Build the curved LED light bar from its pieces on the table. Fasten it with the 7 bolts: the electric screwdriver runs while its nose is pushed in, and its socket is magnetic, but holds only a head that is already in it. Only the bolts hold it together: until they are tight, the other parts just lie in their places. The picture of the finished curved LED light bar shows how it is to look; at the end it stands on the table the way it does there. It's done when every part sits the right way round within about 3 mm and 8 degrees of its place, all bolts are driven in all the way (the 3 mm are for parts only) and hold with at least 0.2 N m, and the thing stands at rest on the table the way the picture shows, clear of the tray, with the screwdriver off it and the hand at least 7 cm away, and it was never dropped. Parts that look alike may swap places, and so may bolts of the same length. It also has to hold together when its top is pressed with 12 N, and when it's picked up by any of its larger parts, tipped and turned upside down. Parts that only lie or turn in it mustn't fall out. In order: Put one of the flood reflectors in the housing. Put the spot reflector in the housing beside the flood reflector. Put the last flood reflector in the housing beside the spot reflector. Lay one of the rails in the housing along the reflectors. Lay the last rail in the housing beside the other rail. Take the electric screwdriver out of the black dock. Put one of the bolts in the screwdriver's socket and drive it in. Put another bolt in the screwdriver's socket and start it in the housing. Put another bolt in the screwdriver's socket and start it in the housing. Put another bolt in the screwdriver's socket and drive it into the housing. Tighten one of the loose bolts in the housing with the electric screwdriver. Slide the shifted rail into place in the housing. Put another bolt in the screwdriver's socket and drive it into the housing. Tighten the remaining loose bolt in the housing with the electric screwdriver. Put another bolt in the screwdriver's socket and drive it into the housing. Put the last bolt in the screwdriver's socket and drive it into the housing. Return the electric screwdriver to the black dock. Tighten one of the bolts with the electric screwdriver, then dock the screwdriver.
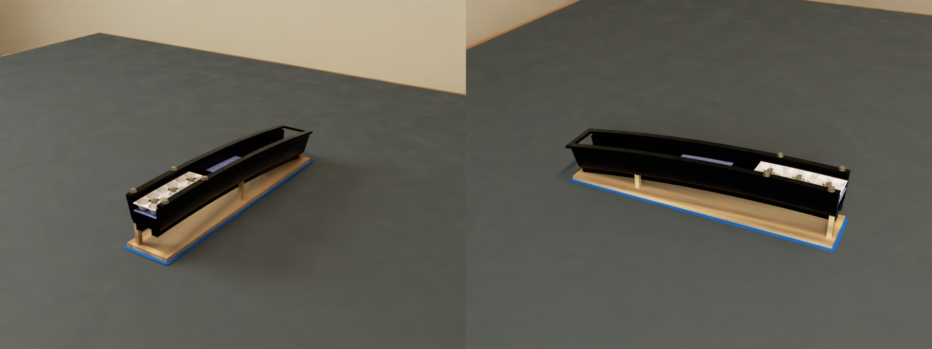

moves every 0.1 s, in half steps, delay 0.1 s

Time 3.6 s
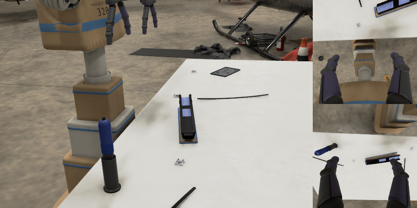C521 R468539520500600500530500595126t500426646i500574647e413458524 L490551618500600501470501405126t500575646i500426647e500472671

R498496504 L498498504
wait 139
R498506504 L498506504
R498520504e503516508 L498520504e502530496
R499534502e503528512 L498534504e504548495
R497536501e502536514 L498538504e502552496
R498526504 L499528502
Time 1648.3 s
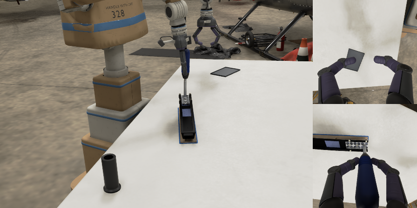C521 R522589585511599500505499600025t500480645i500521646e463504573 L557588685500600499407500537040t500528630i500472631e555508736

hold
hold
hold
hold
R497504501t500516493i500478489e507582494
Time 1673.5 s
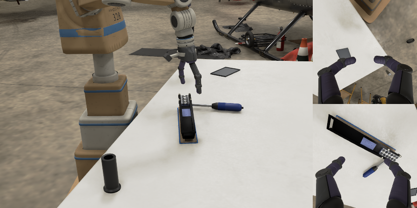C521 R527592549509599506458499591100t500441646i500558647e467507533 L530566720500600499438501578040t500528630i500472631e498480759

B495474580
B496477574
B496479569
B496481560
B497483553
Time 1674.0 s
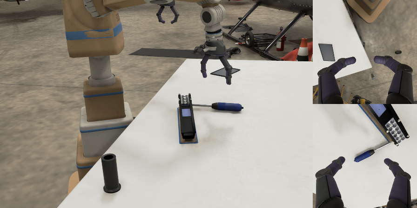C521 R551592567507599508435499576100t500441646i500558647e499507536 L509566733500600499419501559040t500528630i500472631e467480762

B498486544
B498490533
B498493523
B499496511
hold
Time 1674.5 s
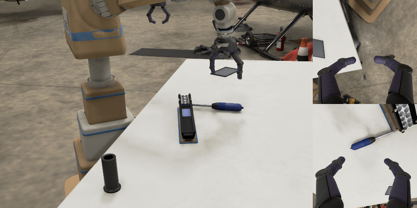C521 R561592578506599509426499567100t500441646i500558647e515507541 L498566737500600499412501548040t500528630i500472631e451480761

hold
hold
R497496501
hold
hold
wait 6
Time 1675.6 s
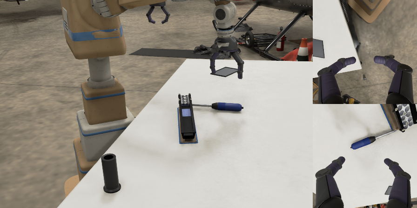C521 R561592578506599509426499567100t500441646i500558647e515507541 L498566737500600499412501548040t500528630i500472631e450480760

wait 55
Rt500501500i500499500
R497498501500494500500
R498498499498484499500t500503500i500498500
R499502497496466498500t500505501i500495501
R500504496495446498500t500511501i500485501
R502506496493432497500t500518500i500473500
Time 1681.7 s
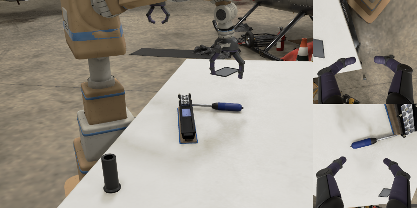C521 R562593577505600508415500553092t500446646i500554647e516506542 L498566737500600499412501548040t500528630i500472631e450480760

R502506496494424495500t500526497i500463494
R501506498494422495500t500497499i500506499
R502506496493422497500t500492500i500514500
R502508496495422498500t500489500i500518501
R502508496494422499500t500501500i500504500
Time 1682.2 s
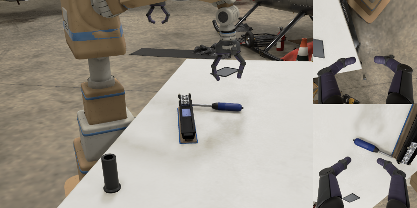C521 R562595576504600505401505488069t500456646i500541647e517506545 L498566737500600499412501548040t500528630i500472631e450480760

R502506496494422499500t500502500
R501506498494420499500t500503500i500498500e510510516
R501506498496420498500t500504500i500493500
R501508498496422500500t500513499i500480498
R501508498496420500500t500521496i500469493
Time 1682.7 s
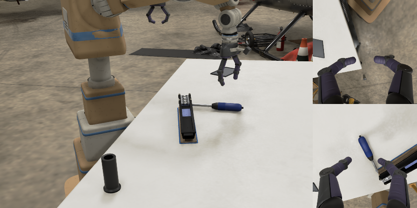C521 R564598574501600503437503422056t500463646i500535646e519506549 L498566737500600499412501548040t500528630i500472631e450480760

R501510498496422500500t500501500i500501500e510514518
R502528496497442501500
R501552494500472500500
R499556497500492500500e510542511
R498542499
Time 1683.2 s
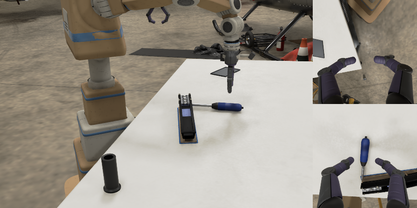C521 R565606573499600501474501403054t500464646i500535646e521510551 L498566737500600499412501548040t500528630i500472631e450481760

R497520501
R497504501
hold
hold
R497496501
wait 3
